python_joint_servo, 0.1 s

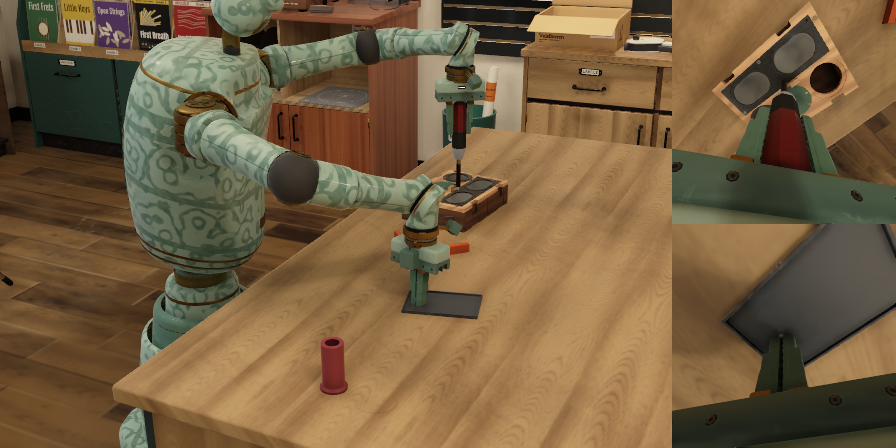R joints 100 50 -107 94 111 -87 -165, 529 -302 15, -3 -4 -100, 82 -58 0, 2. L joints 110 32 -87 75 136 -122 6, 606 207 214, 0 0 -100, -98 -18 0, 31. Torso joints 227. Base. Camera 593 -1972 855, -12 92 -38, 99 12 -3
right.servo_j([1.739, 0.875, -1.875, 1.636, 1.943, -1.517, -2.876])
right.gripper.move(0.002)
left.servo_j([1.917, 0.555, -1.510, 1.308, 2.369, -2.128, 0.101])
left.gripper.move(0.031)
torso.move(0.227)
base.move(0.000, 0.000, 0.000)

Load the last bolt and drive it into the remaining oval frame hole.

right.servo_j([1.738, 0.874, -1.875, 1.635, 1.941, -1.516, -2.877])
right.gripper.move(0.000)
left.servo_j([1.916, 0.555, -1.509, 1.306, 2.367, -2.128, 0.098])
left.gripper.move(0.018)
